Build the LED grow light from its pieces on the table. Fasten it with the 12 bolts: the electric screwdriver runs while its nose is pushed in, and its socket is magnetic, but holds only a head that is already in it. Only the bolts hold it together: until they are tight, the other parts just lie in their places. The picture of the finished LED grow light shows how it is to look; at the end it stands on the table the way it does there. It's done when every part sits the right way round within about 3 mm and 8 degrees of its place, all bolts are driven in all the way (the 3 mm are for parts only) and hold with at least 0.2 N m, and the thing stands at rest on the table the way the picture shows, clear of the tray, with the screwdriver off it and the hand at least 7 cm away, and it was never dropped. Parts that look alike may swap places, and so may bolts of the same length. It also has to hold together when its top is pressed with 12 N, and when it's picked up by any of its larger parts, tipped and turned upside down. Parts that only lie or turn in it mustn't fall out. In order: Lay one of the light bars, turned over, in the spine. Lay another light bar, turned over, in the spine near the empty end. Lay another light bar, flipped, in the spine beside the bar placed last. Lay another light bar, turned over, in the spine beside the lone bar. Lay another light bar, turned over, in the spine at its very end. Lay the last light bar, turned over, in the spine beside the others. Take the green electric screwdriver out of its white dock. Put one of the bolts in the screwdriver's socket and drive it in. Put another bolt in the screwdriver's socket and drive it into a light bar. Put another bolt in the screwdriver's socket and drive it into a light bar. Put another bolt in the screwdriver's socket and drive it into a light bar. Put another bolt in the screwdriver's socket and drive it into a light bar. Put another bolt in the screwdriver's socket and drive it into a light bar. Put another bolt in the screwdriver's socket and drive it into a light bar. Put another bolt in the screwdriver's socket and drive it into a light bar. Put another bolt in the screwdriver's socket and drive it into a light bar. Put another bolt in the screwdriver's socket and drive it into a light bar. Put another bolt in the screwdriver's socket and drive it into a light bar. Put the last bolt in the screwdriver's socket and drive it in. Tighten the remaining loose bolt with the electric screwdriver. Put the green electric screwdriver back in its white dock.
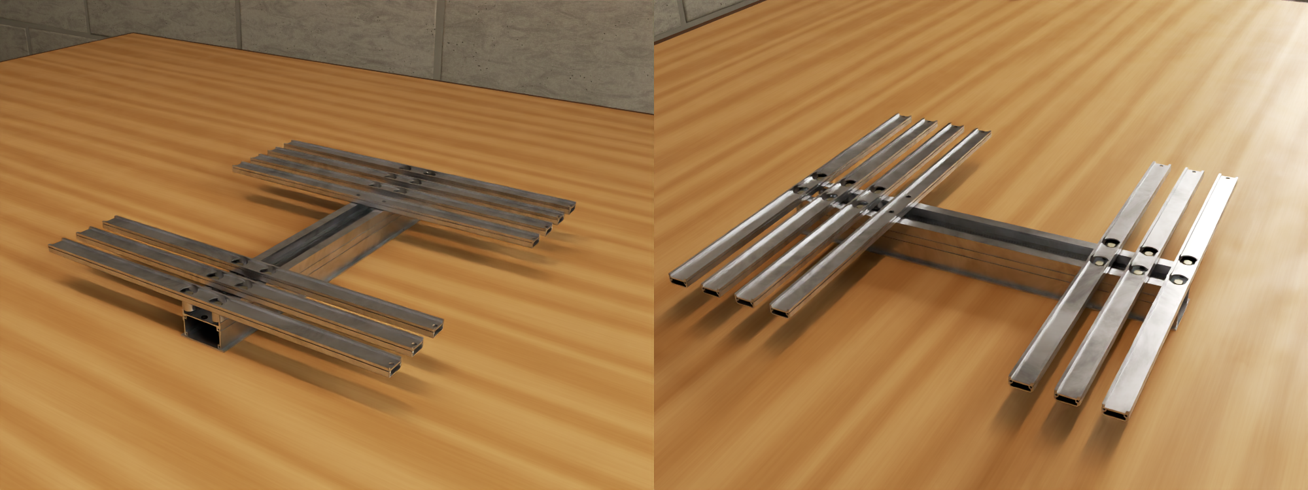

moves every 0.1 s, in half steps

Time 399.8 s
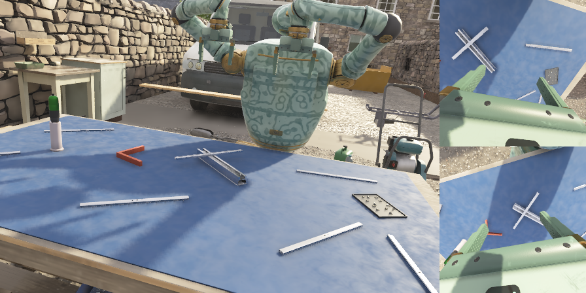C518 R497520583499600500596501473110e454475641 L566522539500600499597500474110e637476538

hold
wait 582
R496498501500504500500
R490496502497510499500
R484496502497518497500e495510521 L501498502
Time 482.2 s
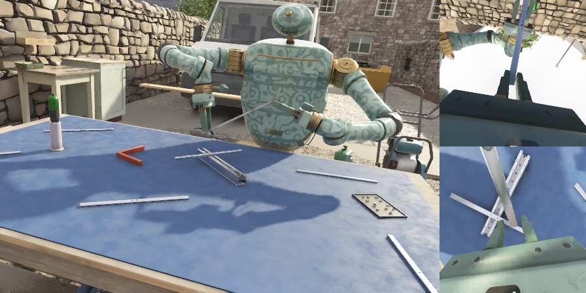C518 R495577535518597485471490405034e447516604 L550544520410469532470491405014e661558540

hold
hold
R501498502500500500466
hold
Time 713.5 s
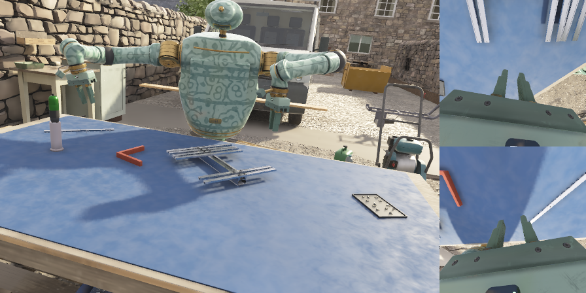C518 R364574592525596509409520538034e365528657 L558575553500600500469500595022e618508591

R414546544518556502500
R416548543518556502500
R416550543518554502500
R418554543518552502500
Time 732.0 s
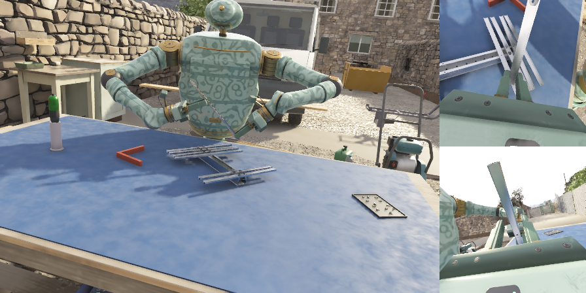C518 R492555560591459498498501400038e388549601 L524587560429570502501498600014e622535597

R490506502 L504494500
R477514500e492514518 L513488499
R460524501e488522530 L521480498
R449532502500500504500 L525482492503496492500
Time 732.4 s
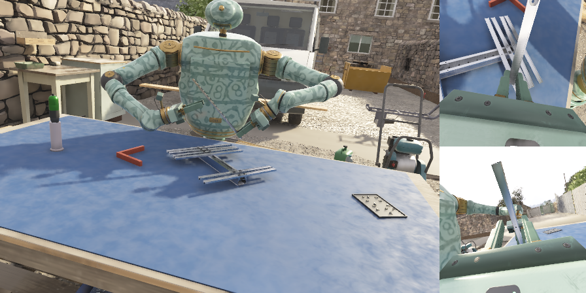C518 R487559560591459498498501400038e387551605 L527585560429570502501498600014e624534599

R448532505500500511500 L527490481508490482500
R454530503500500528500 L533502464514482469500
R462524502501498547500 L542512447517474455500
R465518503503498563500 L549514438518466446500
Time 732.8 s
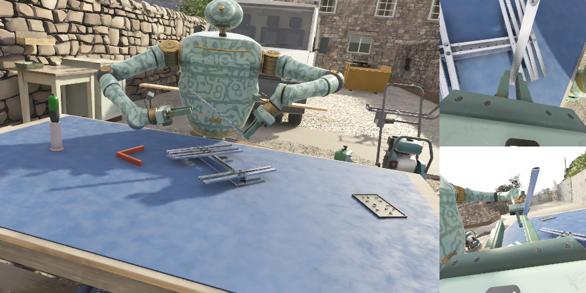C518 R478565560596473498498501400038e380544610 L532584554441581502490491599014e621528594

R463520504503500574500 L551514433516462442500
R460518503502500577500 L552516435512462442500
R455516500502500577500 L552518435507460441500e432456445
R453516501502500578500 L546526446503466452500
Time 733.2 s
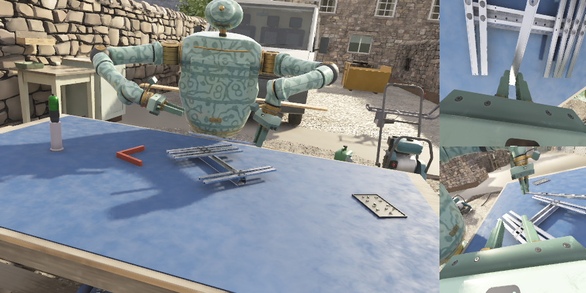C518 R469568561597526498498502400038e373524614 L543588540478598501459490591014e608519582

R451516502504498578500e506400487 L531538462500476466500
R451514502504498578500e516410481 L518548480499486481500
R447514501503500580500e521430477 L509548490499494492500
R446512504503500580500e528444468 L501534497
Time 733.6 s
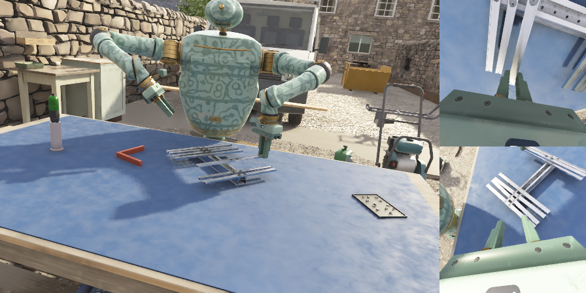C518 R459571560568573499497502400038e375506611 L548596533500600501444499583014e600520578

R441512502503500580500 L501528502
R444504498504500576500e546448452 L499508498
R449500502503500568500
R464500506502500551500
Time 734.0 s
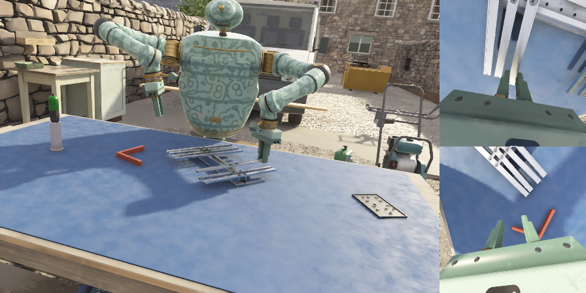C518 R446572560515599500495501400038e383496603 L548600533500600501444500583014e600522578

R480502503503500531500e530480473
R492502501504500516500
hold
hold
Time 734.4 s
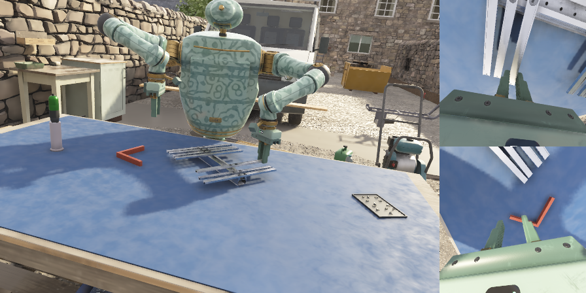C518 R443573560500600502495502400038e387493599 L548601533500600501444500583014e600522578

hold
hold
hold
hold
hold
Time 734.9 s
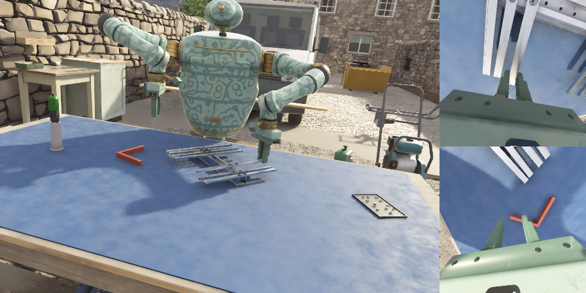C518 R443573561500600502495502400038e387493599 L548601533500600501444500583014e600522578

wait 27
L500500500
L500502500
L500504500
L500506500497500499500
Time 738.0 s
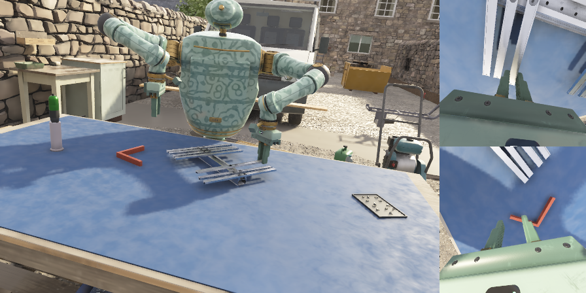C518 R443573561500600502495502400038e387493599 L548602533500600500444500583014e600523577

L501508502
L501508502
L500506500
L500508500
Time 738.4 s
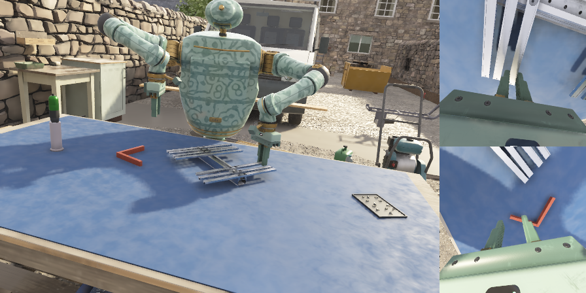C518 R443573561500600502495502400038e387493599 L548604533501600500444501583014e600524577

L499508503
L501506502
hold
L500500500
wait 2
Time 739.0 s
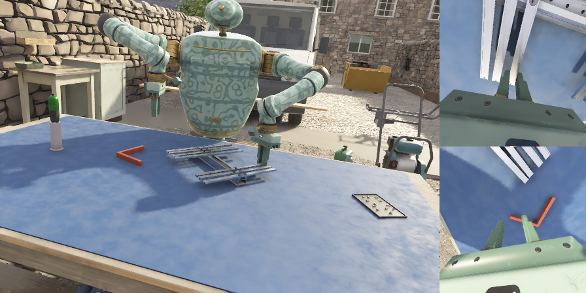C518 R443573561500600502495502400038e387493599 L548605533501600499444501583014e599524577

L501500502
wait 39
L500500500500500500514
L500500500500500500508
hold
hold
hold
hold
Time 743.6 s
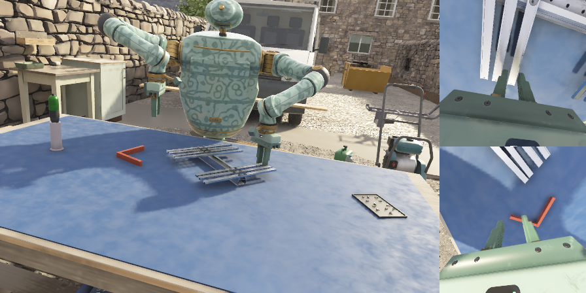C518 R443573561500600502495502400038e387493599 L548605533500600499444501583022e600525578

hold
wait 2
L501494502
L501488502
L501472502
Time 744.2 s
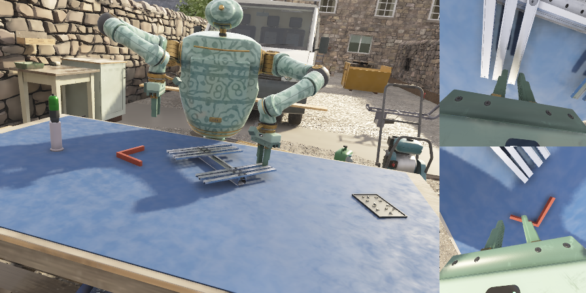C518 R443573561500600502495502400038e387493599 L549604533501600499444501583022e600524578

L500454504
L507434512
L514422525
L524420540
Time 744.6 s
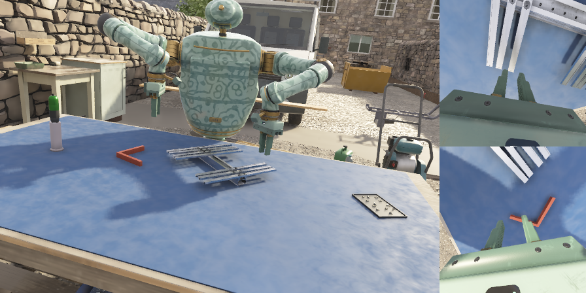C518 R443573561500600502495502400038e387493599 L550593535501600499444501583022e604517580

L532424554502500499500
L534434560
L532448554
L523466536
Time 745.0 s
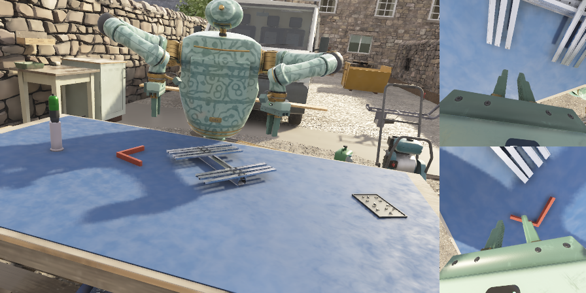C518 R443573561500600502495502400038e387493599 L556578545500600499444501583022e615509588

L512482519
L504492509504500499500
hold
hold
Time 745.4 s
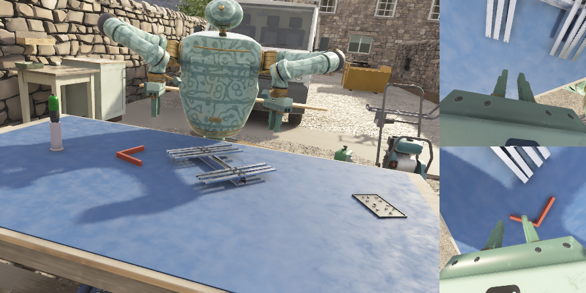C518 R443573561500600502495502400038e387493599 L558574549501600500444500583022e616507590

hold
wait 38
R494498500500502500500
R482494498500506500500
R457486495498516501500e468518529
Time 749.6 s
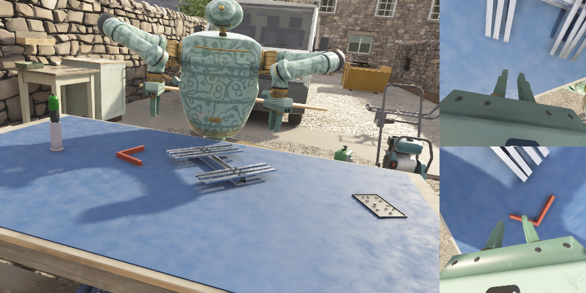C518 R441572560500600502493502400038e386493600 L558575549501600501444500583022e616507590

R430480491498526501524
R408476489500536500500e450528558
R396470487500540500500 Le501494502
R390470487500542500500e460524558
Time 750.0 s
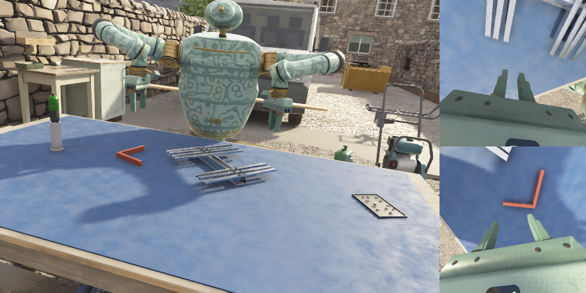C518 R423567558501600501469502405062e376498612 L558575549501600501444500583022e616508590

R390468487501542502500e466528550
R391472489501542502500
R392470486501542502500
R392472486501542502500
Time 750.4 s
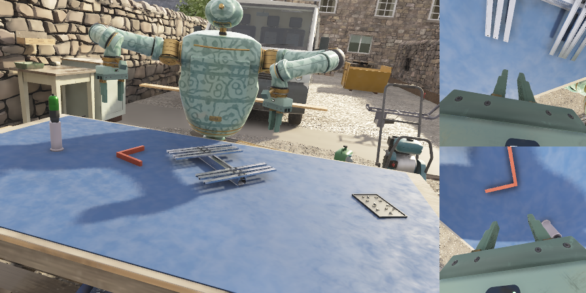C518 R403562556501600501445502416062e371503621 L558575549501600501444500583022e616506590

R389468485501542502500
R389468485501542502500
R391468484501542502500e500504500
R392470486501540502500
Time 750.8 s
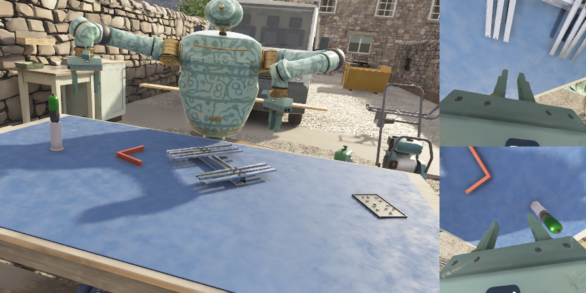C518 R377554552502600501420502440062e369504624 L558574549501600500444500583022e616507590

R392472486499540503500
R401476487499538503500
R414486488501534502500
R441512491501522502500
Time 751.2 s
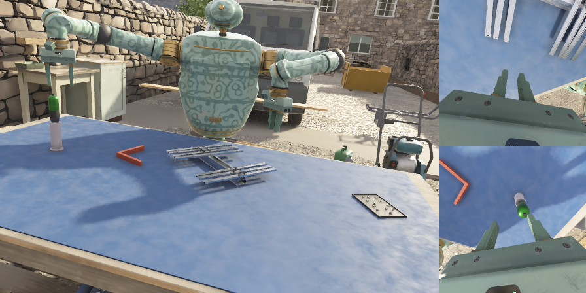C518 R357550550503600501407503462062e371502619 L558574549501600500444500583022e616507590

R466538494499512503500
R484556498499506503500
R496564500
R499568498
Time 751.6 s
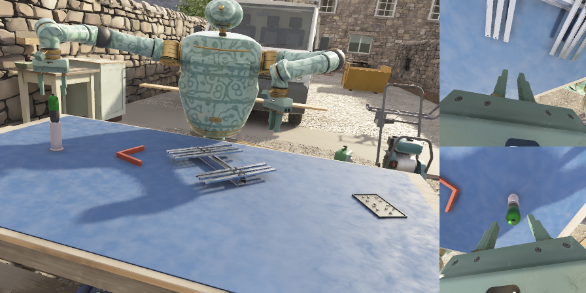C518 R351561549502600501404502471062e371506618 L558575549501600501444500583022e616507590

R499568498
R498562501
R499552503
R499534503
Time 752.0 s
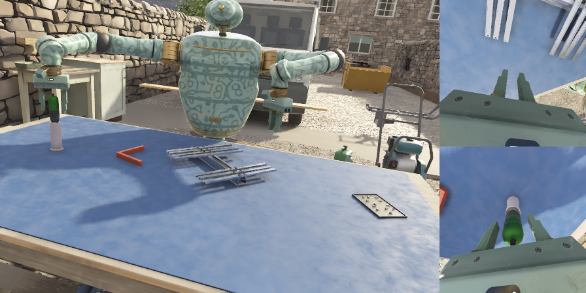C518 R351574549502600501405502470062e371512617 L558575549501600501444500583022e616507590

R501516502
R500506500
hold
hold
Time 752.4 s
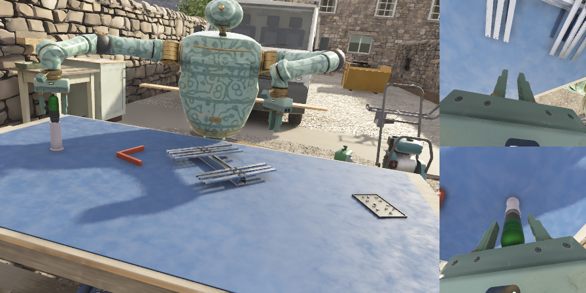C518 R351577549502600501405502470062e371512617 L558575549501600501444500583022e616507590

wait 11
R501498502500500500460
R501498502500500500460
R501500502500500500460
R503500501500500500490
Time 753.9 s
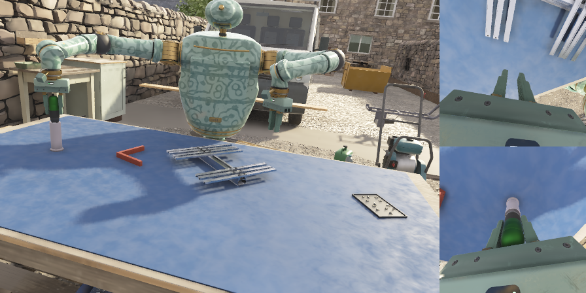C518 R350577549501600501405501470035e371512617 L558575549501600501444500583022e616507590

R501500502500500500490
R501500502500500500490
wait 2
R501498502
R502494499
R502480499
R503456501
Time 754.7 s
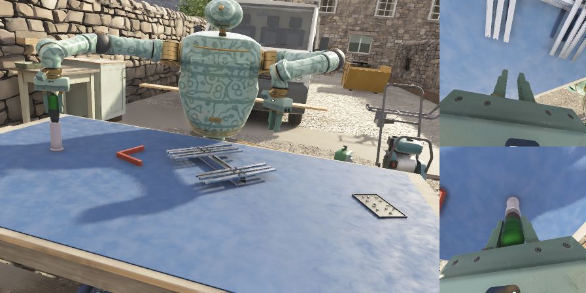C518 R351574548501600501405501470035e371512617 L558575549501600501444500583022e616507590

R501432502
R501418502
R501414502
R500414500e509460495
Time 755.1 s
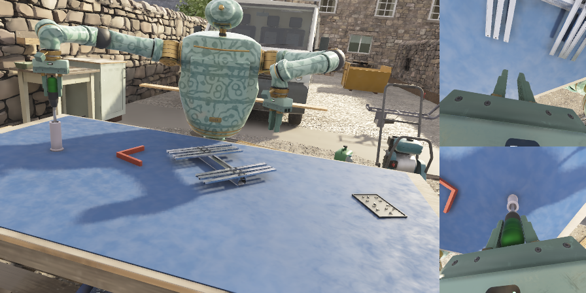C518 R351560549501600500405501470035e371507618 L558575549501600501444500583022e616507590

R500416500 Le503502501
R503420501e512464491
R510440503
R524454501
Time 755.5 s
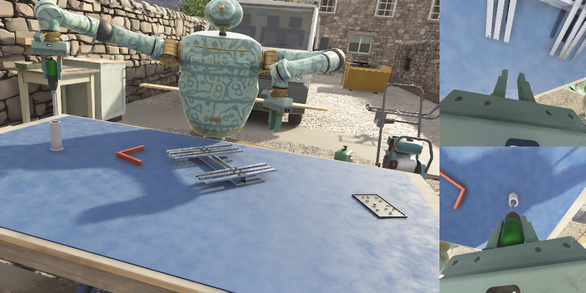C518 R352543549501600500405501470035e373499617 L558575549501600501444500583022e616507590

R545478506
R572490504
R592494505
R605496506
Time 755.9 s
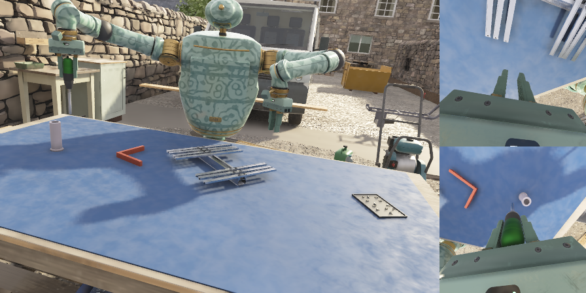C518 R365542549501600500405501470035e372499621 L558575549501600501444500583022e616507590

R610496507
R612498506
R610496507
R610496507e512488482
